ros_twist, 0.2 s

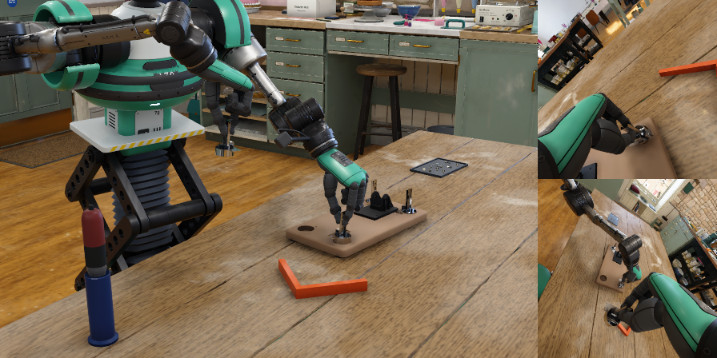R 526 -110 277, 0 0 -100, 14 99 0, 0, tips 15 38 124, 17 51 125, 7 45 65, -10 42 58, -21 41 53. L 608 105 70, 1 0 -100, -97 -24 -1, 0, tips 16 -38 124, 17 -51 125, 7 -44 66, -10 -42 58, -22 -41 53. Base. Camera 1575 -857 594, -74 59 -31, 63 78 -1

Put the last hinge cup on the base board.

right_twist: {linear: {x: 0.000, y: 0.000, z: 0.000}, angular: {x: 0.00, y: 0.00, z: 0.00}}
right_gripper: {position: 0.000}
right_thumb: {thumb_x: 0.005, thumb_y: -0.004, thumb_z: 0.004}
right_index: {index_x: 0.000, index_y: 0.000, index_z: 0.000}
right_middle: {middle_x: 0.000, middle_y: 0.000, middle_z: 0.000}
right_ring: {ring_x: 0.000, ring_y: 0.000, ring_z: 0.000}
right_little: {little_x: 0.000, little_y: 0.000, little_z: 0.000}
left_twist: {linear: {x: 0.015, y: 0.004, z: -0.003}, angular: {x: 0.00, y: 0.00, z: 0.00}}
left_gripper: {position: 0.000}
left_thumb: {thumb_x: 0.000, thumb_y: 0.000, thumb_z: 0.000}
left_index: {index_x: 0.000, index_y: 0.000, index_z: 0.000}
left_middle: {middle_x: 0.000, middle_y: 0.000, middle_z: 0.000}
left_ring: {ring_x: 0.000, ring_y: 0.000, ring_z: 0.000}
left_little: {little_x: 0.000, little_y: 0.000, little_z: 0.000}
cmd_vel: {linear: {x: 0.000, y: 0.000}, angular: {z: 0.00}}
